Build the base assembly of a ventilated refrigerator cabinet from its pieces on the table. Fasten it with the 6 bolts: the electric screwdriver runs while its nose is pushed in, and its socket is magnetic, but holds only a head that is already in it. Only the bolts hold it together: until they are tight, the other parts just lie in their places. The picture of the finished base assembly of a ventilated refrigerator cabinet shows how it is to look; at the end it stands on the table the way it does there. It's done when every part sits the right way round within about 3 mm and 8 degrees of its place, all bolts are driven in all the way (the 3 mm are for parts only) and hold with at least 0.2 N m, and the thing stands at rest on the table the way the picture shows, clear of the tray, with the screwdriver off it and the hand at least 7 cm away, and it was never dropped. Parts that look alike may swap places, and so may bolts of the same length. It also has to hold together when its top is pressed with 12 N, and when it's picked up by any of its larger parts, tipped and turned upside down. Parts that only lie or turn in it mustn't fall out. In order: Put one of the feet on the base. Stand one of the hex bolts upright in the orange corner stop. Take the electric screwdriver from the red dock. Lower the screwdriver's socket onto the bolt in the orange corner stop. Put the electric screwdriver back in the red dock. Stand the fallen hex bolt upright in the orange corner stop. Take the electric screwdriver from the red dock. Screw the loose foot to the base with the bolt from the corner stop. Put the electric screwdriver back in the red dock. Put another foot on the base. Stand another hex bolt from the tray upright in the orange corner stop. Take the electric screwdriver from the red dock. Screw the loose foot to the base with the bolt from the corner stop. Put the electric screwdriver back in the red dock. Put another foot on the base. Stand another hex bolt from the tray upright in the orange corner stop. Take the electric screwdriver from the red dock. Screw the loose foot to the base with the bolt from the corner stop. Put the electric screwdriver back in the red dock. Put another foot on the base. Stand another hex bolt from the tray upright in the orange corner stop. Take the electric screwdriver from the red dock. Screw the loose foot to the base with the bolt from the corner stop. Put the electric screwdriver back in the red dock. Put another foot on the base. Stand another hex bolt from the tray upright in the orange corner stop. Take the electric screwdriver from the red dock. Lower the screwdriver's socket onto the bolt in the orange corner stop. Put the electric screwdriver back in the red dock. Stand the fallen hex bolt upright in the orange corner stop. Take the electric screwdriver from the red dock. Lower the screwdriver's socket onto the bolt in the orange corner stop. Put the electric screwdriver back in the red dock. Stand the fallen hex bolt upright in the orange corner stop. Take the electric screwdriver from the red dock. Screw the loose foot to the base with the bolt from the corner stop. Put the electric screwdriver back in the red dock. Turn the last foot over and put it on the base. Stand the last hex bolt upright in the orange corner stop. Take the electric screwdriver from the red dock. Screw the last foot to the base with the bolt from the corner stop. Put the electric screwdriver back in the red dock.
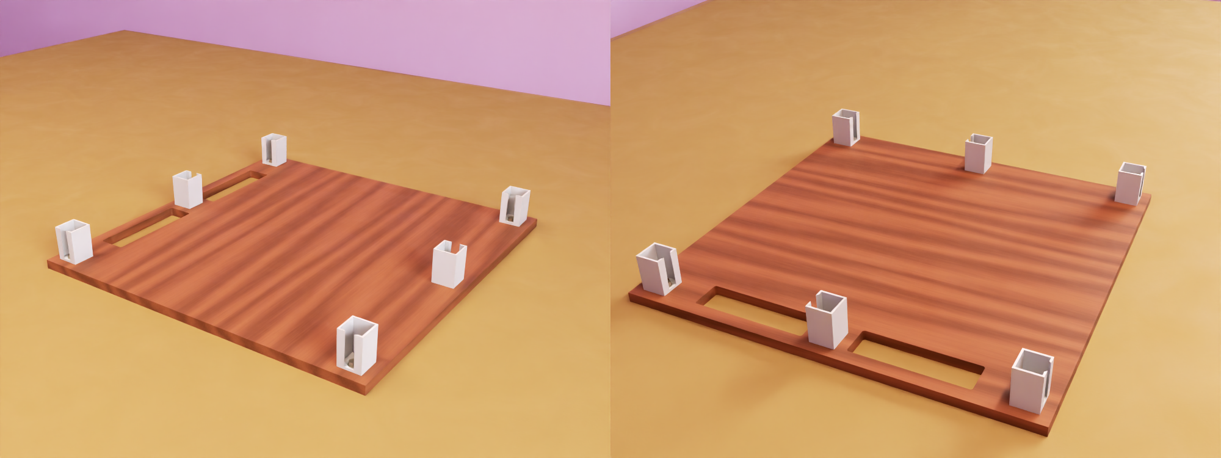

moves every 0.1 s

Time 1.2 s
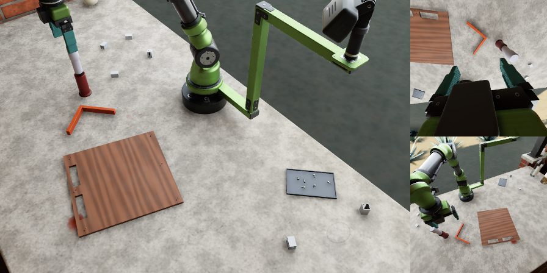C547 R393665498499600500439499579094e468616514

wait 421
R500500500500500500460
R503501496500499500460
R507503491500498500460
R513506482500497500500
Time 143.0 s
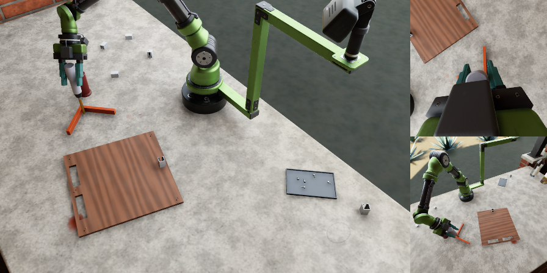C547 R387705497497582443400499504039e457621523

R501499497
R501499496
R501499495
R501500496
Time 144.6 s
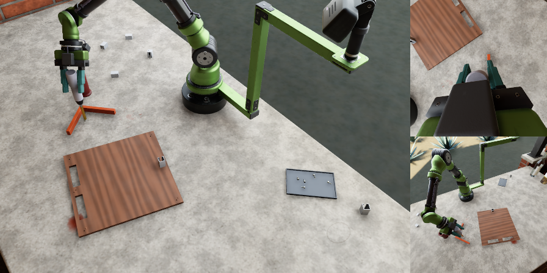C547 R391705488496582443400498504039e460619520

R501499496
R501499497
R500499500
R499499502
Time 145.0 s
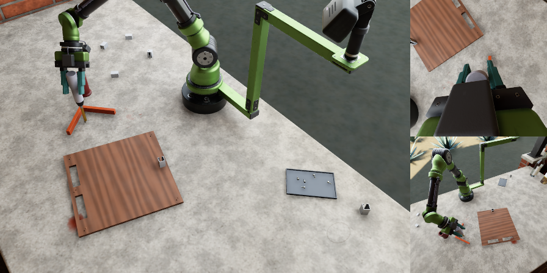C547 R391704486496582443400498504039e461619520

R499498503
R499497503
R499496503
R499496503
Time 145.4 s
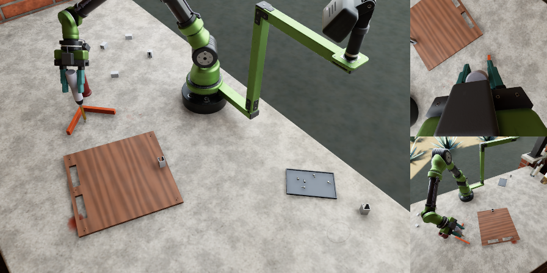C547 R391704488496582443400498504039e461619520

R500496502
R500497501
R500498501
hold
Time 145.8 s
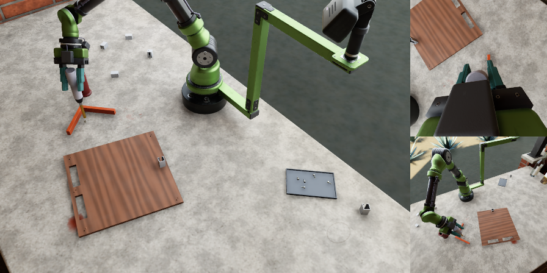C547 R391703488496582443400498504039e461619521

hold
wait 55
R500497500
R500494500
R500490500
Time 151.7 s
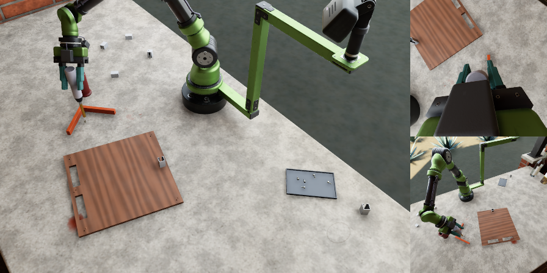C547 R391701488496582443400499504039e461619521

R500485502
R498479508500501500500
R496473514500502500500
R494469522500503500500
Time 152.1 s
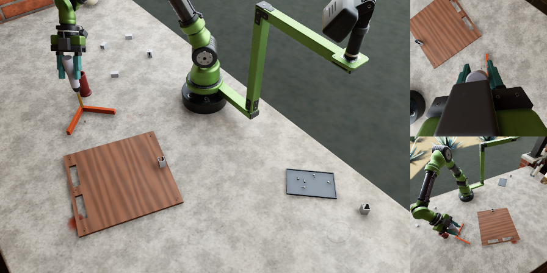C547 R390691492495582443400499506039e464617521

R492466529499504499500
R490468536499505499500
R488473540500505500500
R488481543500506500500
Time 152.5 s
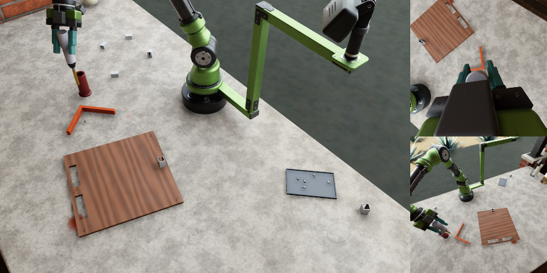C547 R385679509492582443401499514039e465617525

R489490543500506500500
R491499538501505500500
R494505528501504500500
R497506517500503500500
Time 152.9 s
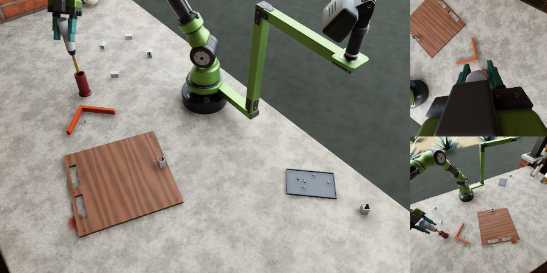C547 R382679523488582444402500521039e461619530

R499505508
hold
R500500501
hold
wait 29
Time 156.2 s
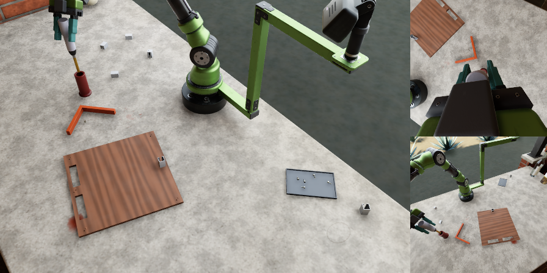C547 R381680524487582444402500521039e460620530

R500501500
R500505500
R500511500
R500518501
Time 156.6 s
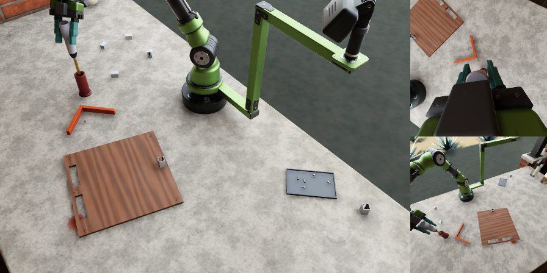C547 R381683524487582444402500521039e460620530

R500524501
R500528501
R500528501
R500525501
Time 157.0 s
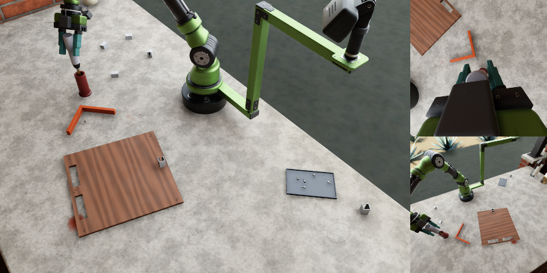C547 R381696525488582444402500521039e457622531

R500520500
R501514500e494503497
R500511500
R500509500
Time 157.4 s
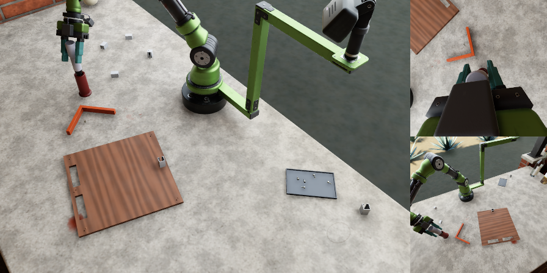C547 R381702525488582444402500521039e455623531

R500507500
R500504500
R500502500
hold
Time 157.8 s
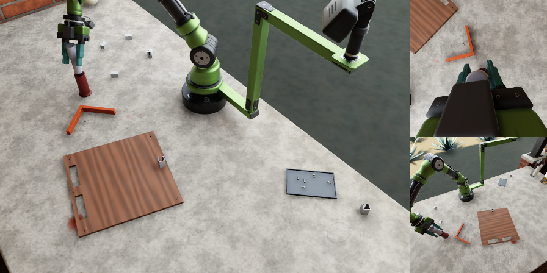C547 R381704525488582444402500521039e454624531

hold
hold
hold
hold
R500500500500500500523
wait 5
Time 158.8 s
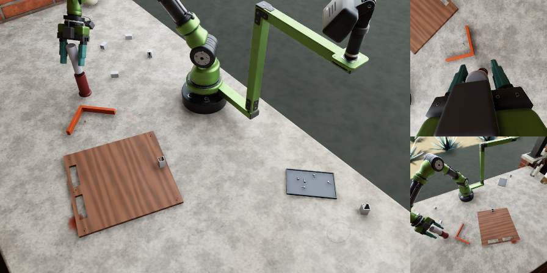C547 R381704525488582444402500521062e454624531

hold
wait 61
R500500501
R501498504
R502496509
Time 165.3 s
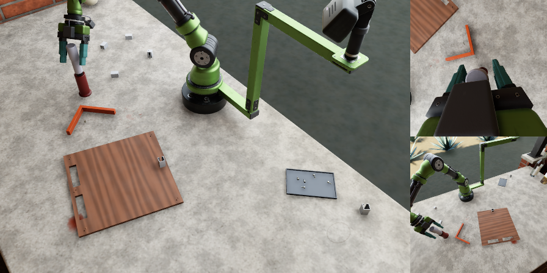C547 R382704526488582444402500521062e454624531

R503493517
R505492523500501500462
R508491526500502499500
R511491525500504497500
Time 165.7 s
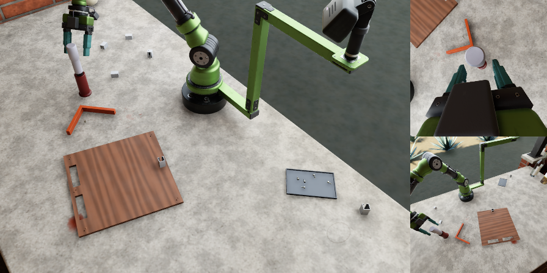C547 R384700536487582444403501524062e455623534

R513494519501509494500
R515498511502514492500
R518503503503518490500
R520506499503521488500
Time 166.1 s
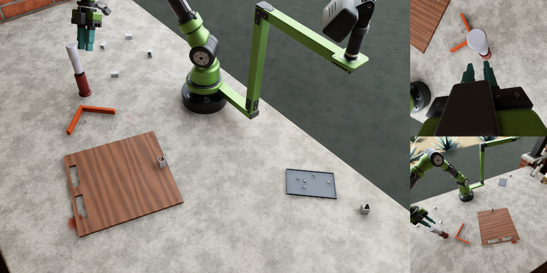C547 R392700540486585450412512545024e460620533

R519507496504522488500
R518508495504523488500
R518508494503523489500
R517507494503523489500
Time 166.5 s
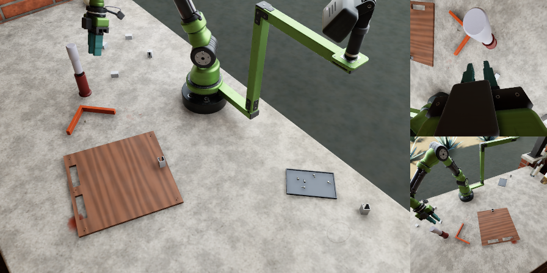C547 R399703538485590459436522573024e468616527

R516507493504524489500
R514508491504524490500
R512509489504524490500
R511510488504524490500
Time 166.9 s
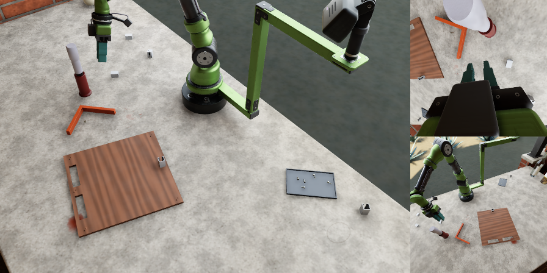C547 R405707533486594470470524592024e474613524

R509510487504524491500
R506510486504525492500
R504511484504525492500
R502511483503525493500
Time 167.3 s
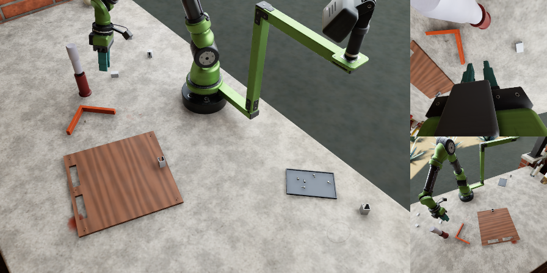C547 R408712527488597481508520598024e477613520

R500512481503525493500
R498512479503526493500
R495512477503526494500
R493513475503526495500
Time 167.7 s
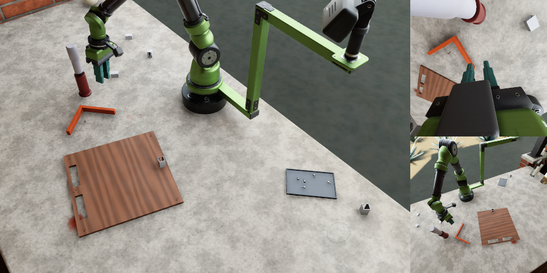C547 R406717517492599490546513588024e474614516

R491513474503526495500
R488514473502526496500
R486514472502526496500
R485515470502526496500
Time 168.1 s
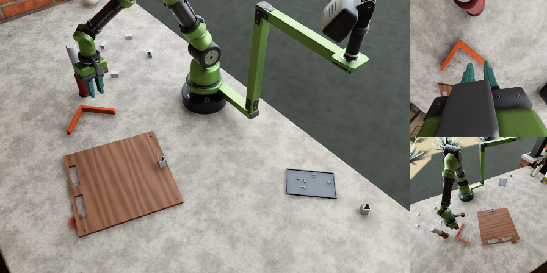C547 R401723505496600496577506564024e466618507

R484515468502526497500
R483515469502525498500
R483517472501523498500
R486518476501519498500
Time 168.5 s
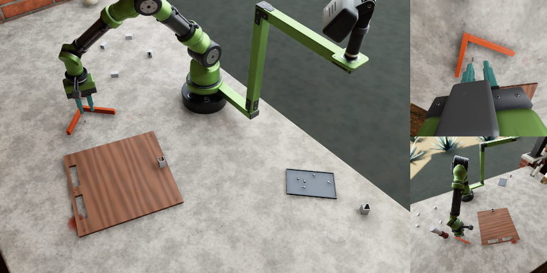C547 R394730492499600499594501533024e458626494

R490518483501514499500
R493517489500509500500
R496513495
R499508499
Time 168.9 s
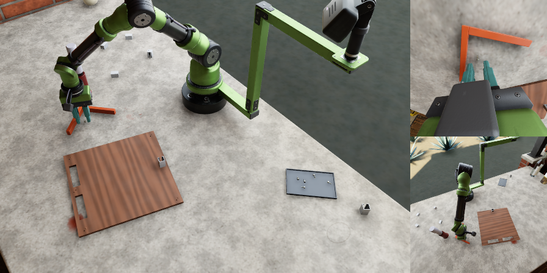C547 R391737488500600500598500522024e453632489

hold
R500501501500500500500
hold
hold
R500500500
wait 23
R500501500500500500497
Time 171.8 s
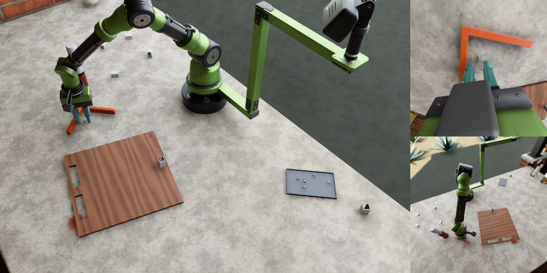C547 R391737488500600500598500522024e453632489

R500502500
R500503500
R500504500
R500506500500500500497
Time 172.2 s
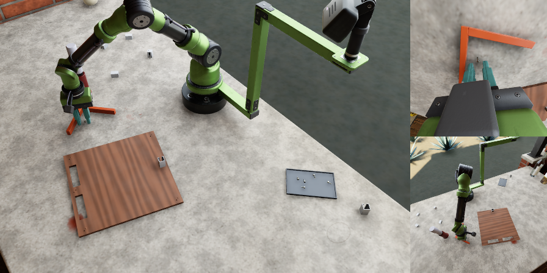C547 R391739488500600500598500522019e453633489

R501506500
R500506500500500500497
R500505500
R500504500500500500497
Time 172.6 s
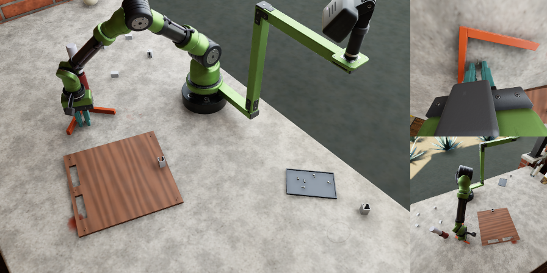C547 R392741488500600500598500522013e451634488

hold
R500501500
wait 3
R500501500500500500503
hold
R500501500500500500497
hold
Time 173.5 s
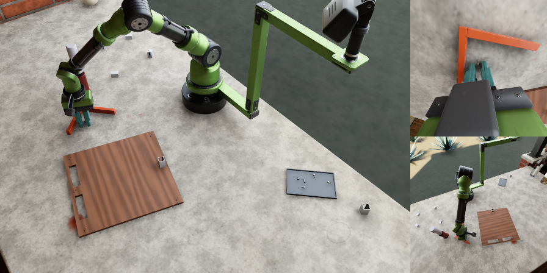C547 R391742488500600500598500522016e451634488

R500501500500500500497
hold
R500501500500500500497
hold
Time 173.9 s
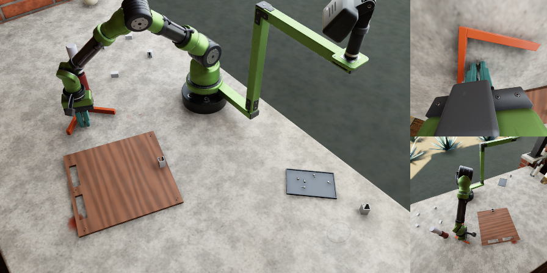C547 R392742488500600500598500522012e451634488

hold
R500501500500500501497
R500501500500500500497
R500501500500500500500
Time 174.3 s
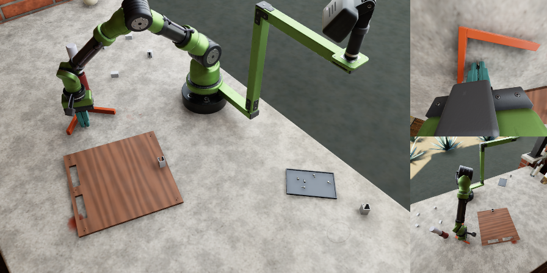C547 R392742488500600500598500522006e451634488

hold
hold
R500501499500500500507
hold
hold
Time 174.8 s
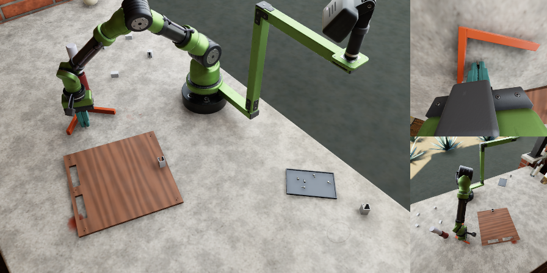C547 R392742488500600500598500522006e451634488

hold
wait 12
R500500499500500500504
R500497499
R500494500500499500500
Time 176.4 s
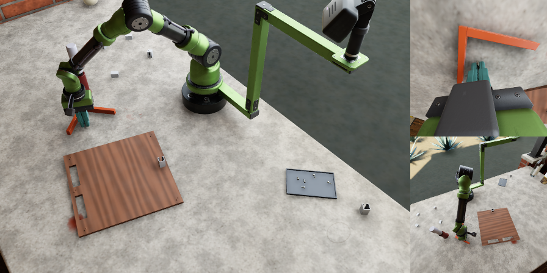C547 R392741488500600500597500522006e451634488

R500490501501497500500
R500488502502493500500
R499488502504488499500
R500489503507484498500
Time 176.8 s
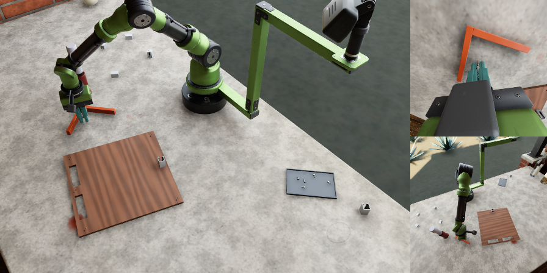C547 R392736489500600505594498535006e453632488

R501492504509480498500
R500494505509478498500
R500495505509477496500
R501495505509476495500
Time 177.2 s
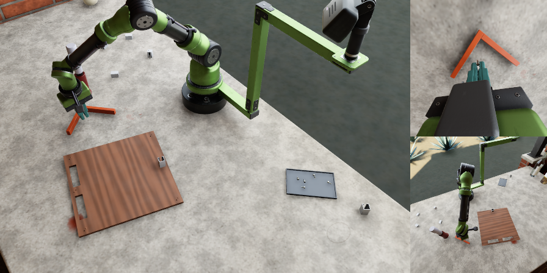C547 R392733491501598519576487563006e455632487

R501495505509476495500
R500495505510477495500
R500495505510478494500
R500495505510477493500
